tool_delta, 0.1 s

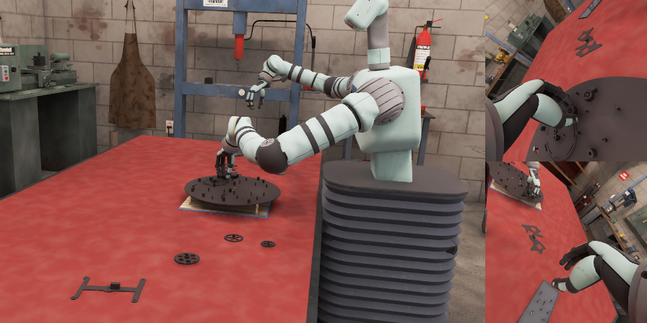R 70 268 2026, 0 100 0, -82 0 -58, 27, tips 13 20 105, 20 59 106, 5 59 105. L -38 442 1530, 2 100 -1, 60 -2 -80, 15, tips 13 -25 105, 20 -54 105, 6 -53 105. Base. Camera 501, 1 25 97, 100 -5 0

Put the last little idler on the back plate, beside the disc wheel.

R500500500500500500501t500500500i500500500m500500500 L500499503500500496485t501497500i500501500m500501500
